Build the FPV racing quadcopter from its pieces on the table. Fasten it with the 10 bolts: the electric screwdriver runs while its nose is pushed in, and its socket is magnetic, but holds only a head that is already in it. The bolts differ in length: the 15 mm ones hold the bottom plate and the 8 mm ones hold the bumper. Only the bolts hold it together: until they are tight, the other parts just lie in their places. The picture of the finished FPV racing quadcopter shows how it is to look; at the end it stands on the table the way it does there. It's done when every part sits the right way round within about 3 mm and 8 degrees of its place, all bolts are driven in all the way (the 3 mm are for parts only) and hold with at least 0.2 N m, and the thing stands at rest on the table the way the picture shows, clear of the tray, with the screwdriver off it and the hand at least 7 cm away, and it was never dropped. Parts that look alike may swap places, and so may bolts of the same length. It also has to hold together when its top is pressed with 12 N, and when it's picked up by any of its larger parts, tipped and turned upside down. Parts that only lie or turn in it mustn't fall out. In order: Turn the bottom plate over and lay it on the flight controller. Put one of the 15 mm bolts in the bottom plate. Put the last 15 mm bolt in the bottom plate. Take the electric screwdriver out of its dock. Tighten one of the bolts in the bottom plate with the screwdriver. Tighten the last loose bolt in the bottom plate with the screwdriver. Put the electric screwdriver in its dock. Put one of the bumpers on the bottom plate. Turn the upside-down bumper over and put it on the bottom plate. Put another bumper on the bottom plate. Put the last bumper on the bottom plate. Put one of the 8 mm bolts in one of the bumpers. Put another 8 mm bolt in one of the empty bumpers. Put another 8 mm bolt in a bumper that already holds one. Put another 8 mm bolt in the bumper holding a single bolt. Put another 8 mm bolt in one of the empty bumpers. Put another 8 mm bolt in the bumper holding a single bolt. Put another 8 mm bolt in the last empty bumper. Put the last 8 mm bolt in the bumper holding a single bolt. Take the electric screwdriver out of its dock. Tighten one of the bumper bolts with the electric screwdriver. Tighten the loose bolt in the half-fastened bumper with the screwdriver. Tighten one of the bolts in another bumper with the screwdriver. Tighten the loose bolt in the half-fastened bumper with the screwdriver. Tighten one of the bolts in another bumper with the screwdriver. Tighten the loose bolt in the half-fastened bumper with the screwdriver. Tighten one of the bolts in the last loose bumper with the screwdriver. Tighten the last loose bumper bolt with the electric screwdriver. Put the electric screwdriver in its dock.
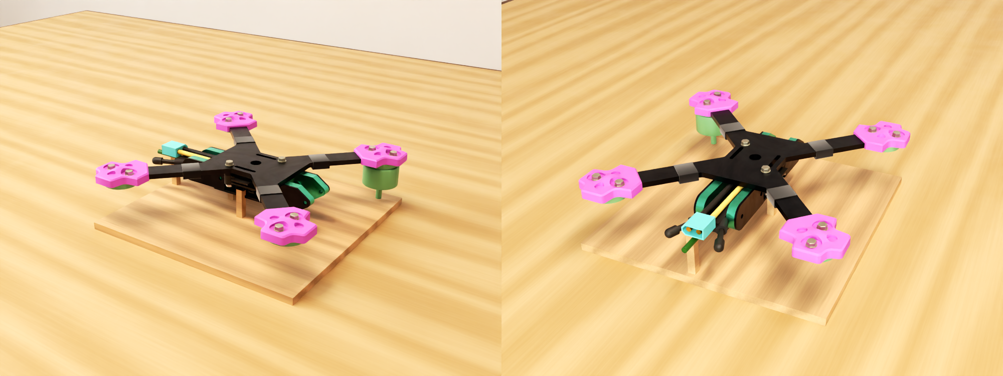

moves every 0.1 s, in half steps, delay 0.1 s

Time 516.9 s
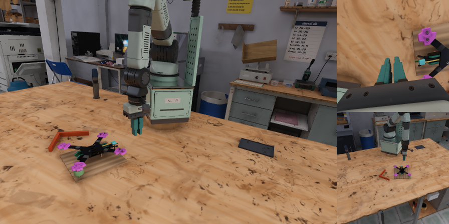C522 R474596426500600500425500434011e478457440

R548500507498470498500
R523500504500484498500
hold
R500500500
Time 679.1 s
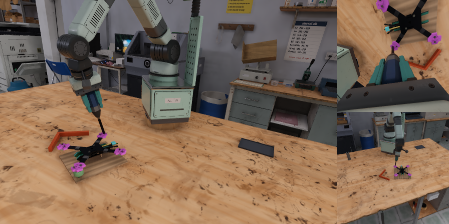C522 R433571425512596524422524443034e459453454

R508500521485500509500
R513500524480500510500
R514498528478500513500
R513498526478500513500
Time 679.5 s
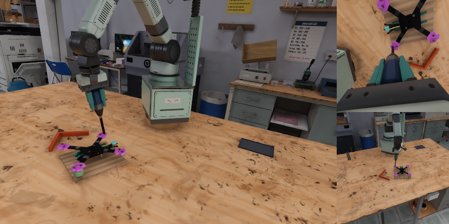C522 R435570429507599513420513441034e462448459

R511500524482500512500
R508502519485500509500
R504504511
hold
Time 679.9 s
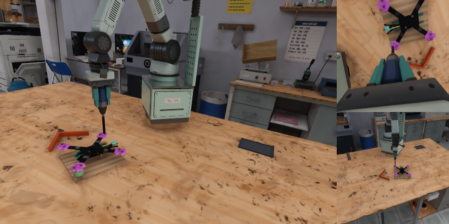C522 R437570433500600500420500440034e465442467

R500506500
hold
hold
hold
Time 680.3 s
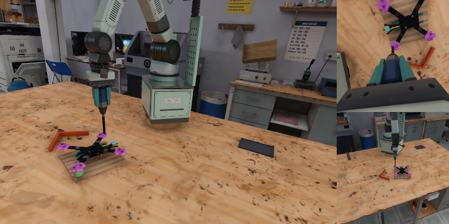C522 R437570433500600500420500440034e465442467

hold
hold
hold
hold
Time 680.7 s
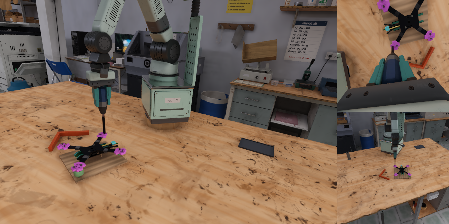C522 R437570433500600500420500440034e465442467

hold
hold
hold
hold
